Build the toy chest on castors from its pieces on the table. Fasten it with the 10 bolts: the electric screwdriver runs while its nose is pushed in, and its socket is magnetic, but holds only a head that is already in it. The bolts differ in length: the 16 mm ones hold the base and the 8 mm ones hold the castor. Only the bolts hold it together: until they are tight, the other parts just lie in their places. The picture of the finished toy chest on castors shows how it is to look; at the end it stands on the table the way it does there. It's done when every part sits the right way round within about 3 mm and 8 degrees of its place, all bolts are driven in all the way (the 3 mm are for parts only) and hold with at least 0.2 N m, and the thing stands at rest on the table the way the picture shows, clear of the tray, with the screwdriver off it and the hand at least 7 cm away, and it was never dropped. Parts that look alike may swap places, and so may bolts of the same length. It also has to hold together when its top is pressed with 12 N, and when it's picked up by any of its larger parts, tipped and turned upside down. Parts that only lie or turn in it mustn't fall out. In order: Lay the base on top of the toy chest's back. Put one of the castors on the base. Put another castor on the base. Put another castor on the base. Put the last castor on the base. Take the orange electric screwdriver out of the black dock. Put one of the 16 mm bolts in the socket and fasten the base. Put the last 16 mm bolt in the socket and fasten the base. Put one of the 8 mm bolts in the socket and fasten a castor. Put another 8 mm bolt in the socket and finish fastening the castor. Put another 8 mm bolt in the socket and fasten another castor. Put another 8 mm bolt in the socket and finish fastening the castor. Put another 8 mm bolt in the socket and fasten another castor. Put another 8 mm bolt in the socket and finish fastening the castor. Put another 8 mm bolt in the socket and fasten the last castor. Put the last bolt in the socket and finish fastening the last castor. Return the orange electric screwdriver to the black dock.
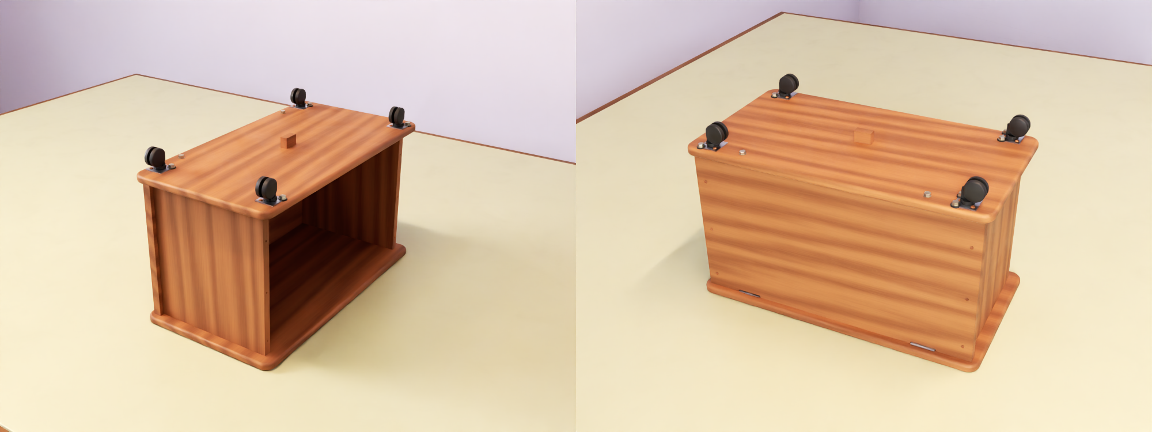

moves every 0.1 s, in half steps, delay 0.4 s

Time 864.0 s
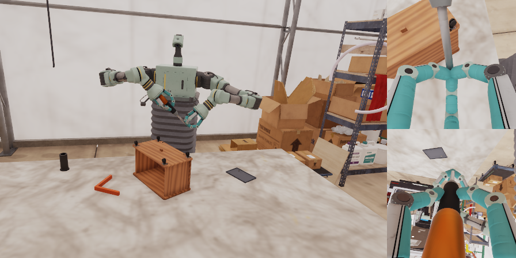C518 R474586593570571512503480598022t500479644i516508644m485510644e381558632 L497611599430569481450472582000t500506632i505494632m494497632e598580647

L494496502505492539500t500494496m509504494
L494496502514484533500t500496497i496505496m507503496
L493494505520478522500t500497498i498504497m505502497
L493494505525474509500
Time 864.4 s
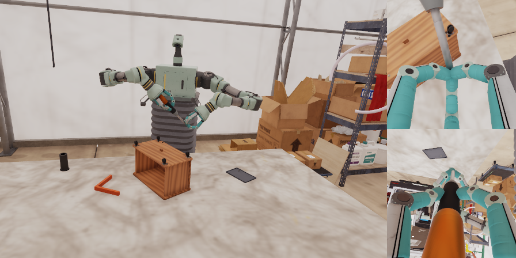C518 R474586593570571512503480598022t500479644i516508644m485510644e381558632 L497611598421559482461475589000t500505632i503495632m494497632e599583650

L493492505526476496500
L493490505527478482500
L494488502520486470500
L494488502512494462500
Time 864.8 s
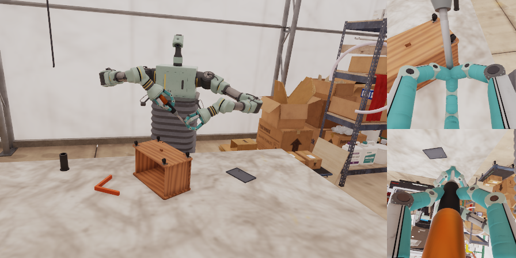C518 R474586593570571512503480598022t500479644i516508644m485511644e381558632 L497611599415548479459463583000t500506632i503495632m493497632e601588655

L496488500501504461500
L496488500492514464500
L496490500486518482500
L496492500485516500500
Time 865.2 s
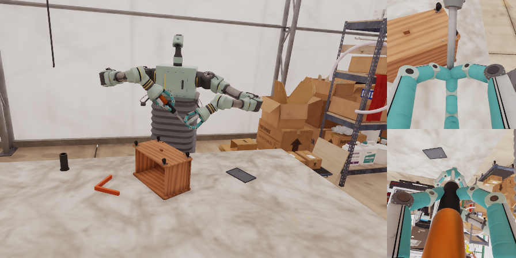C518 R474586593570571513503480598022t500479644i516508644m485511644e381558632 L497611599421557478448457573000t500506632i504495632m494497632e601585653

L496494500487512516500
L496496502490508522500
L496494502493504520500
L496494502495502513500
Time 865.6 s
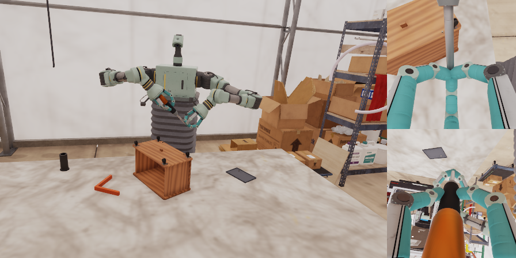C518 R474586593570571513503480598022t500479644i516508644m485511644e381558632 L497611599430569480446467578000t500505632i504495632m494497632e598580647

Rm531479473
hold
hold
Ri467483473
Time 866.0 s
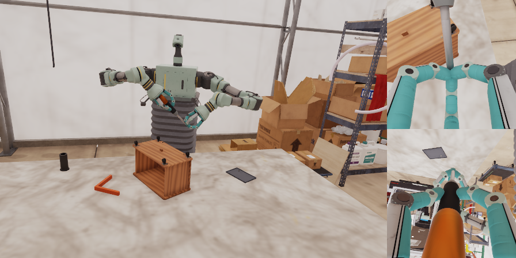C518 R474586593570571513503480598022t500479644i516508644m485511644e381558632 L497611599423561480452466581000t500505632i504495632m494496632e599583650

Le488528496
L494494502
L497496503
L502500504
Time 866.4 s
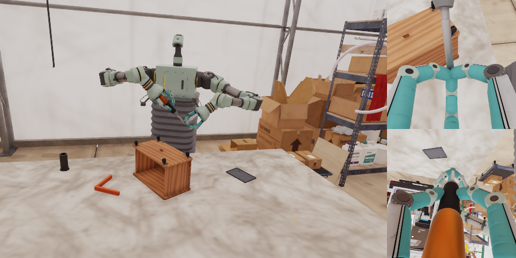C518 R474586593570571513503480598022t500479644i516508644m485510644e381558632 L497611599422559480453466582000t500505632i504495632m494496632e600583651

L506504504
R502500506 L509508505
L511512506
L514514507
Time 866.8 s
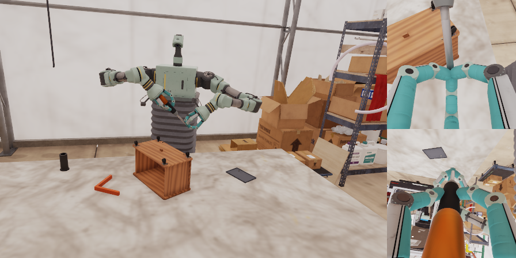C518 R474586593570571513503480598022t500479644i516508644m485510644e381558632 L497611599422559480453466582000t500505632i504495632m494497632e599586651

L518520508
L523522508
L524522510
L521520509
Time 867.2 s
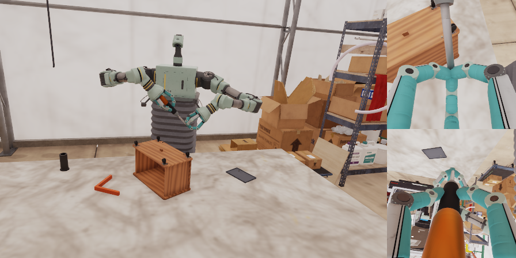C518 R475587593570571513503479598022t500479644i516508644m484510644e381558632 L498613599422559479453467582000t500506633i504495632m494497632e600587653

hold
hold
hold
hold
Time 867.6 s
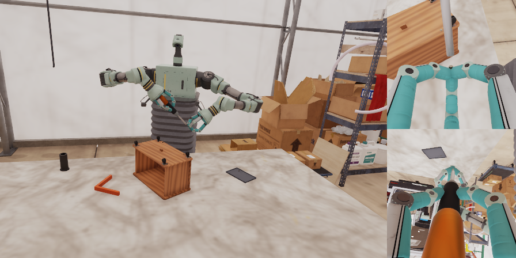C518 R475587593570571513503479598022t500479644i516508644m484510644e381558631 L502616600422559480453466582000t500506632i504495632m494497632e602587656

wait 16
Rm532480473
R502500504
R506506504
R513514505
R518518506
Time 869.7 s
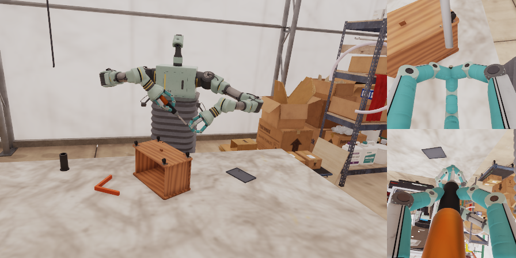C518 R475587593570571513503479598022t500479644i516508644m484510644e381558631 L503618600422559480453466582000t500506632i504495632m494497632e603588657

R518518508
R514516507
R509510507
R507506506
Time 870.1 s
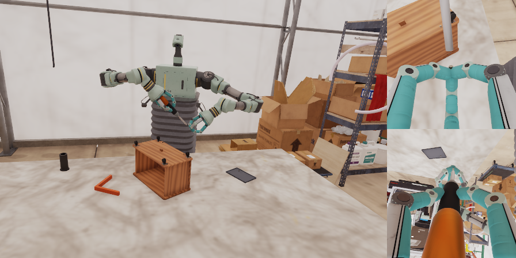C518 R476588593570571513503479598022t500479644i516508644m485511644e382559631 L503618600422559480453466582000t500506632i504495632m494497632e603588657

R505504507
R504502505
R504502505
R504502505
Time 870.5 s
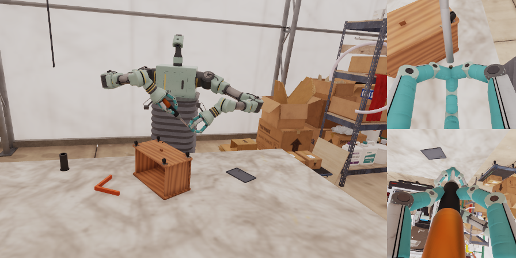C518 R478591594570571513503479598022t500479644i516508644m485511644e383561631 L503618600422559480453466582000t500506632i504495632m494497632e603588657

R504502505
R504504505
R505502507i467482473
R505504507 L497496503
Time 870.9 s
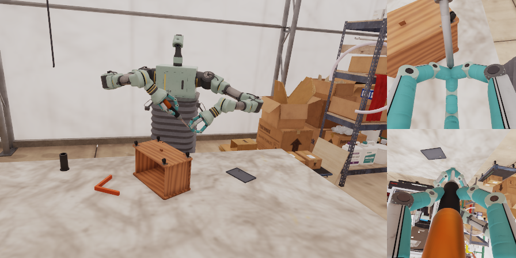C518 R479592594570571513503479598022t500479644i516508644m485511644e384561630 L503618600422559480453466582000t500506632i504495632m494497632e603588657

R507504506
R507506506
R507506506
R507506506
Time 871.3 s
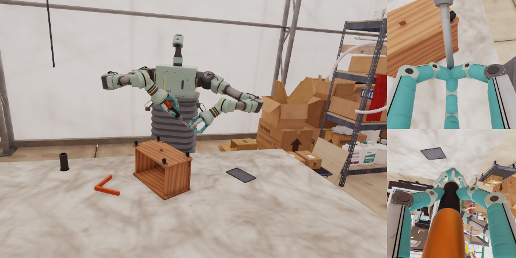C518 R480592594570570513503479598022t500479644i516508644m485511644e384562630 L503618600422559480453466582000t500506632i504495632m494497632e603588658

R507506506
hold
R505504507
hold
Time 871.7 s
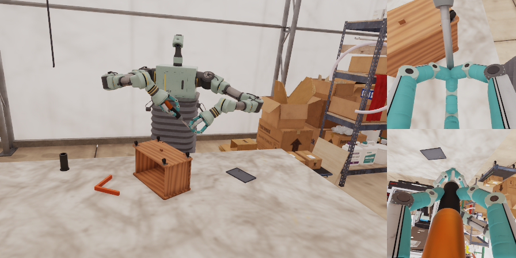C518 R481593594570571513503479598022t500479644i516508644m485511644e385562630 L504618600422559480453466581000t500506632i504495632m494497632e603588658

hold
hold
hold
hold
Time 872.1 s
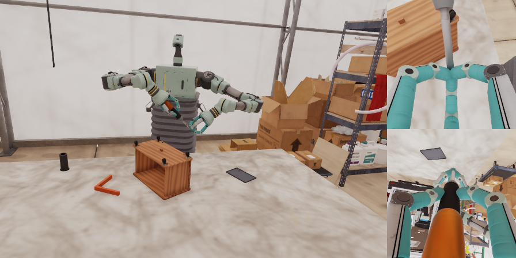C518 R481593594570571513503480598022t500479644i516508644m485511644e385562630 L504619600422559480453466581000t500506633i504494632m494496632e603588658

Le488524498
L494492502
L497496503
L502500504
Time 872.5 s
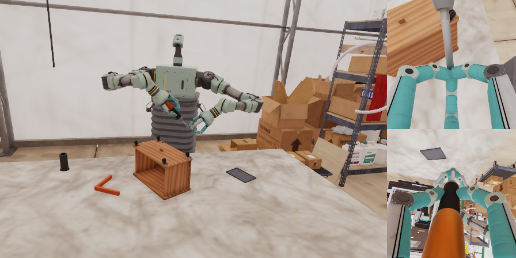C518 R481594595570571513503480598022t500479644i516508644m485511644e385562630 L504619600422560480453466581000t500506632i504494632m494496632e603588658

L504504505
L506506504t500498499i499503499m503502499
L506506504t500499500i500501500m501500500
L510508504t500501500i501499500m499499500
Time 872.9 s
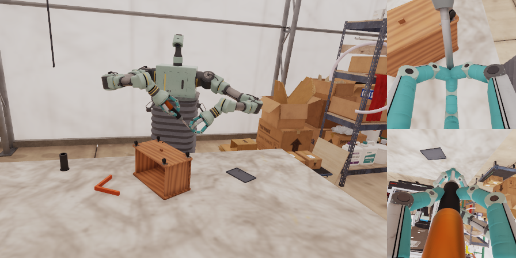C518 R481593595570571513503480598022t500479644i516508644m485511644e385562630 L504619600422560480453466582000t500505633i504494632m494496632e603590659

L518516508t500503500i502498500m497498500
L524522510t500504500i504498500m496498500
L526526511t500506499i505498500m496498500
L521522509i505499500
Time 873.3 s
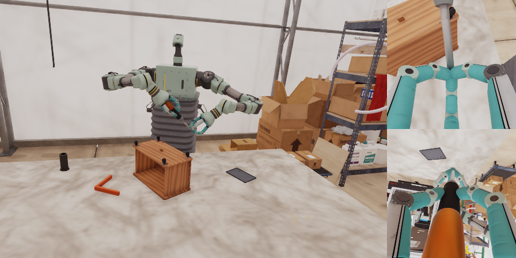C518 R482594595570571513503479598022t500479644i516508644m485511644e385562630 L505620601422559480453466582000t500506633i504495633m494497632e603590660

Lt500503500i503500500
Li502501500
hold
hold
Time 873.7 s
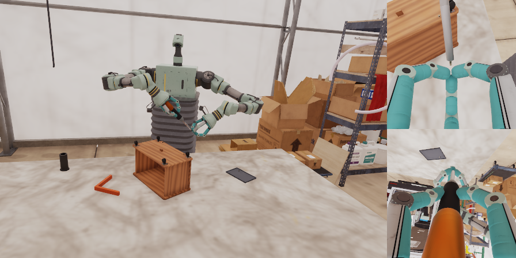C518 R482594595570571513503479598022t500479644i516508644m485511644e385563630 L508623602422559480453466582005t500510633i508493633m490495632e605590663

hold
hold
hold
hold
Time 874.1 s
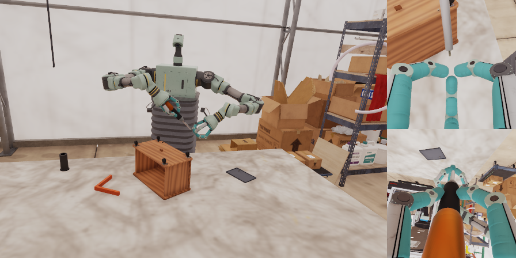C518 R482594595570571513503479598022t500479644i516508644m485511644e385563630 L510625602422559480453466582010t500513633i511493633m489494632e605590664

hold
hold
hold
hold
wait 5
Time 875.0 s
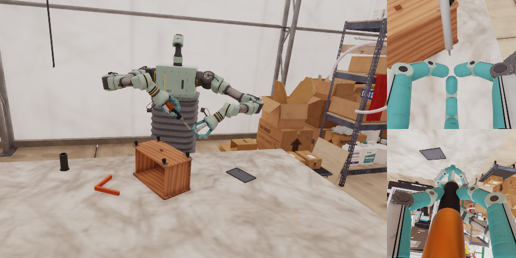C518 R482594595570571513503479598022t500479644i516508644m485511644e385563630 L510625602422559480453466582010t500513633i511493633m489494632e605590664

hold
hold
hold
hold
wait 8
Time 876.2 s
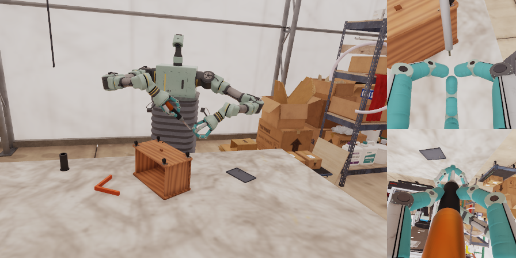C518 R482594595570571513503479598022t500479644i516508644m485511644e385563630 L510625602422559480453466582010t500513633i511493633m489494632e605590664

hold
hold
hold
hold
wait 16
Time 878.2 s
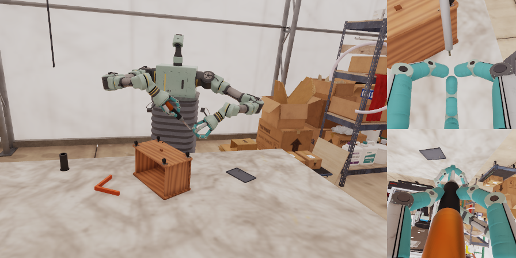C518 R482594595570571513503479598022t500479644i516508644m485511644e385563630 L510625602422559480453466582010t500513633i511493633m489494632e605590664

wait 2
R494494502 L502500504
R490488502498498501500 L508504503502498499500
R483482501493494505500 L523514503509494496500
R476476499485488511500 L543524504518486492500
R470474495475476519500 L564536502533476486500
R465474493464464528500 L584546499545464479500
R463474494458454535500 L598552496556454472500
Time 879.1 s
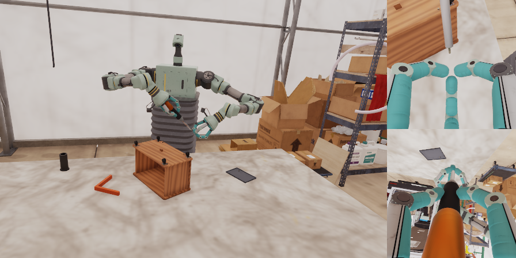C518 R481594595569571513502480598022t500479644i516508644m485511644e385562630 L511625602422559479453466581010t500513633i511493633m489494632e606590664

R463476494454446541500 L608556494560444468500
R462476492453440543500 L613558490562436466500t500498499i498501499m501501499
R463476494457434546500 L613562490559432465500t500496498i495503497m504502498
R461476495460432549500 L613562490556428462500t500494496i493505495m507504495
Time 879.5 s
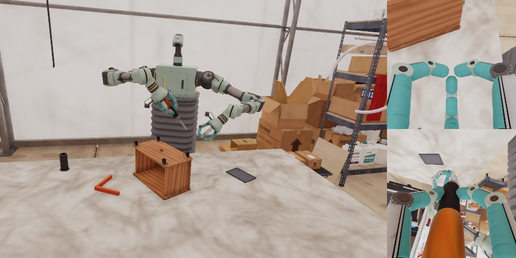C518 R477591594561578512491492599022t500479644i516508644m485511644e385556630 L520631602429568481441457568010t500513633i511493633m489494632e608588667

R461478495466430549500 L615564491551426461500t500493496i491506494m509505494
R463484494472434546500 L617564495546422459500t500502501i503499502m498499502
R467494494479440543500 L619564494541420459500i503498503
R474504496484450535500 L617562495536420457500t500502502i503498503m498498503
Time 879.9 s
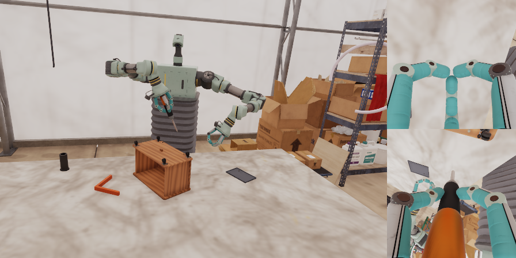C518 R471589592539592507461510592022t500479644i516508644m485511644e390543630 L538641600447584486417453531005t500510632i508495631m491495631e609584667

R480516498489464526500 L616562493532420456500
R485522500494476516500 L607562492525424457500
R490522502 L595564493519434462500
R493516503 L572566496511448469500
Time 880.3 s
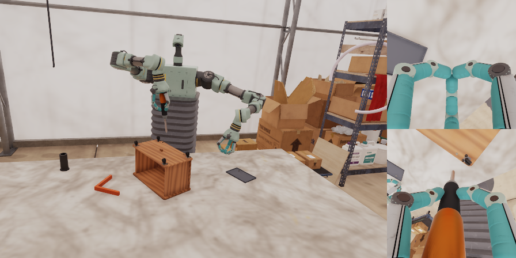C518 R465587590515599502430509571022t500479644i516508644m485511644e398531630 L556652599470595491406469484005t500511632i509495632m491495632e608584665

L548564500507464480500
L527556502503478486500
L512544502
R499496503 L503528501
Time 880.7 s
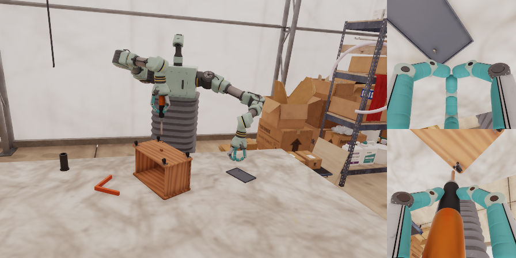C518 R463591590506600500421505561022t500479644i516508644m485511644e401529630 L573662598492600498416492446005t500510632i509495633m491495633e606585662

L499514503
hold
hold
hold
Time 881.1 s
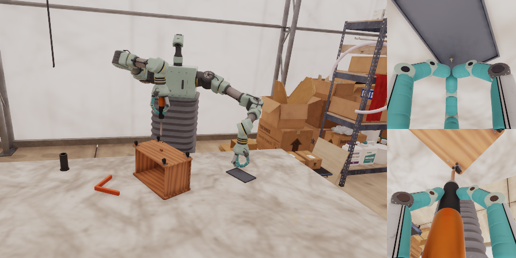C518 R463592590505600500421505561022t500479644i516508644m485511644e401530630 L578671598500600500423500436005t500510632i509495633m491495633e604589660

hold
hold
hold
hold
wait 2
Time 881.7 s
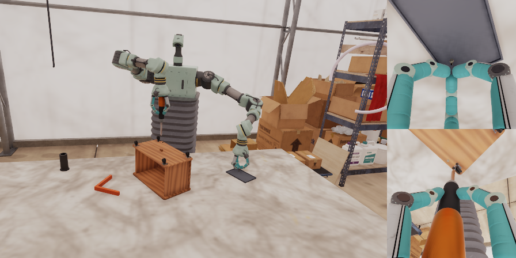C518 R463592590506600500421505561022t500479644i516508644m485511644e401530630 L578673598500600500423500436005t500510632i509495633m491495633e603590660

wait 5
R497498503
R497502503
R497508503
R498516501
R498522501
R498522501
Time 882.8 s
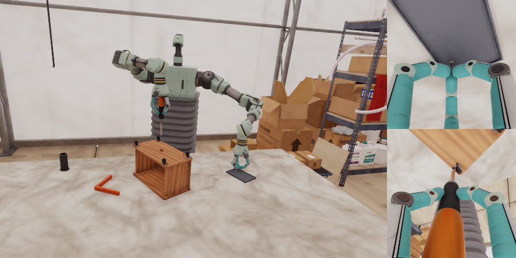C518 R463592590506600500421505561022t500479644i516508644m485511644e401530630 L578672598500600499423500436005t500510632i509495633m491495633e603590660

R498518501
R499512503
R497506503
R497504503
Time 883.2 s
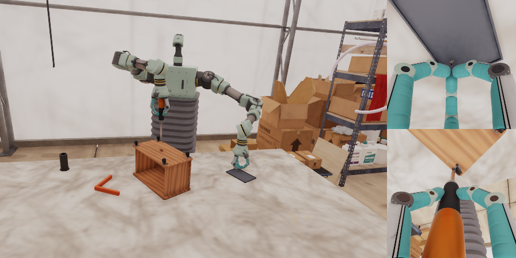C518 R463595589506600500421505561022t500479644i516508644m485511644e401532629 L578672598500600499423500436005t500510632i509495633m491495633e603590660

R497502503
R497502503
hold
R497500503
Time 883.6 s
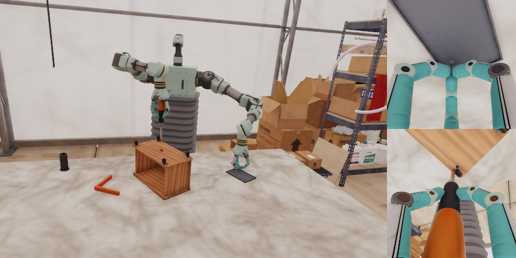C518 R463598589506600500421505561022t500479644i516508644m485511644e401533629 L578672598500600500423500436005t500510632i509495633m491495633e603590660

hold
R499498503
hold
hold
